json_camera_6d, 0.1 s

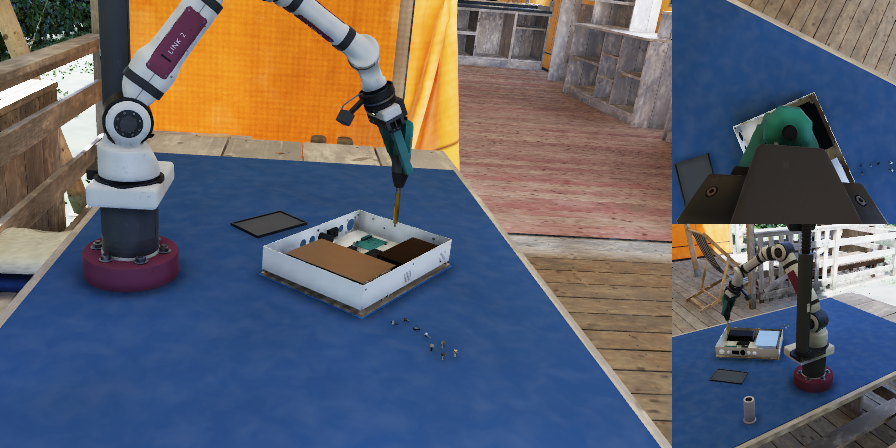R 133 -118 1368, 34 81 48, 41 34 -85, 34. Camera 557, 8 -93 -35
{"arm": {"position": [0.133, -0.118, 1.368], "rotation": [0.847, -0.487, 0.212, 0.406, 0.335, -0.850], "gripper": 0.034}}

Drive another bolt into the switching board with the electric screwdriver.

{"arm": {"position": [0.122, -0.102, 1.397], "rotation": [0.829, -0.503, 0.245, 0.452, 0.342, -0.824], "gripper": 0.000}}
